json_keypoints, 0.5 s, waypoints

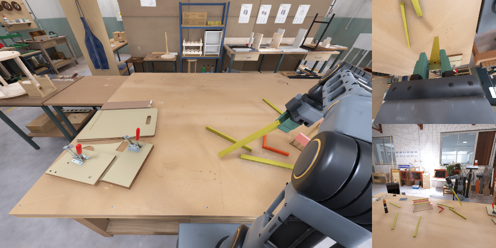R 399 -184 1065, 10 35 -93, -97 26 0, 27. Base. Camera 25 167 1382, 76 1 -65, 1 -100 0
{"arm": {"points": [387.8, -226.4, 1176.7, 421.9, -190.0, 1065.1, 377.0, -178.0, 1065.0]}, "base": [0.0, 0.0, 0.000]}

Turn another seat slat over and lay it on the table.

{"arm": {"points": [354.5, -357.8, 1113.8, 381.6, -340.5, 996.3, 340.5, -329.5, 996.1]}}
